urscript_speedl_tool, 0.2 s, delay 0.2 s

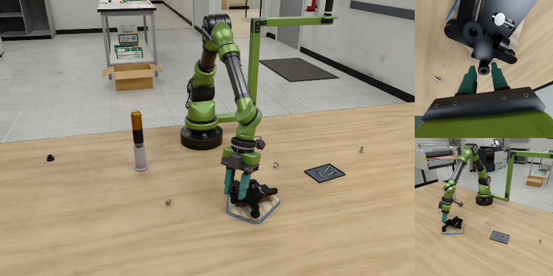R 78 576 815, -15 96 -24, 86 0 -52, 34. Camera 1404, 0 45 89, 100 0 0

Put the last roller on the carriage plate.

speedl(in_tool([-0.033, -0.070, -0.058, -0.03, 0.14, -0.15]), a=5)
rq_move(152)
